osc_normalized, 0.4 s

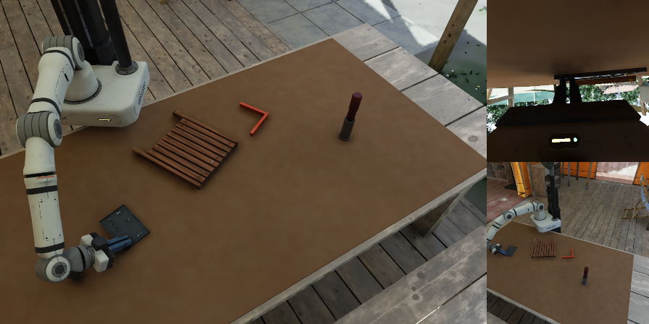R 615 278 778, -63 59 -50, -69 -72 1, 6. Base. Camera 1133 662 1849, -62 -2 -78, -4 100 1

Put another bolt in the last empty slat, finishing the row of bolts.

[-0.009, 0.012, 0.079, -0.005, -0.006, 0.000, 1.00, 0.000, 0.000, 0.000]
